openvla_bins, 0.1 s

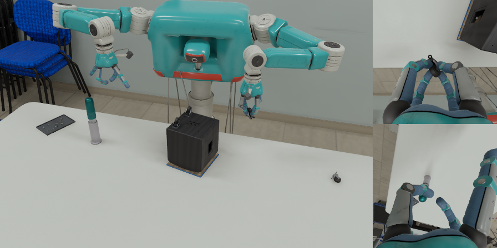R -294 -158 1404, 1 84 54, -58 44 -68, 11, tips 0 -12 111, 97 0 108, 0 13 111, -96 0 108. L 237 -51 1380, 1 84 54, -89 26 -38, 14, tips 0 14 123, 16 0 123, 0 -14 122, -17 0 123. Base. Camera 1693, -1 -84 -55

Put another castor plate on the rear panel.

128 128 128 128 128 128 23 128 128 128 128 128 128 128 128 128 128 128 128 112 127 128 128 152 144 0 128 128 128 128 128 128 128 128 128 128 128 128 128 128 128
